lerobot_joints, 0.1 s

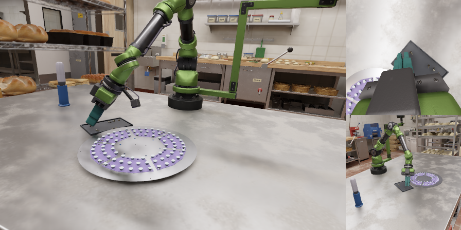R joints -14 39 -26 106 -36 29 79, 460 -152 35, 20 -48 -85, -92 -40 1, 6. Camera 933 319 263, -88 -36 -30, -39 92 5
{"j1.pos": -14.2, "j2.pos": 39.4, "j3.pos": -26.0, "j4.pos": 105.9, "j5.pos": -36.1, "j6.pos": 29.1, "j7.pos": 78.8, "grip.pos": 6}

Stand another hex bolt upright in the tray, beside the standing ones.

{"j1.pos": 4.8, "j2.pos": 34.4, "j3.pos": -6.8, "j4.pos": 104.6, "j5.pos": -30.5, "j6.pos": 31.3, "j7.pos": 51.2, "grip.pos": 4}
